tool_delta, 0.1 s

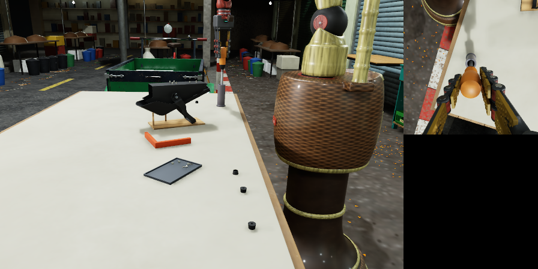R 106 135 1683, 1 100 0, -93 1 -38, 36. Base. Camera 400, 0 31 95, 100 -1 0

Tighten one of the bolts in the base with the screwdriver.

R506512479500500500484 B500500500
